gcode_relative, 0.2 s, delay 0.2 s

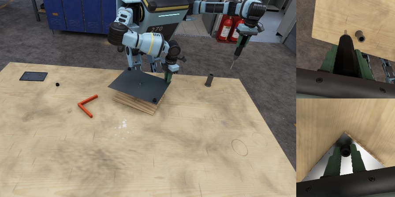R 476 -184 132, 0 0 -100, 100 0 0, 20. L 590 247 342, -1 0 -100, -42 -91 0, 33. Base. Camera 1249 -860 837, -62 44 -65, 51 86 10

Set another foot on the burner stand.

T1 G91 G1 X0.2 Y0.1 Z-2.1 A0.0 B0.0 C0.0 S0.0
T2 G91 G1 X0.0 Y0.0 Z0.0 A0.0 B0.0 C0.0 S0.0
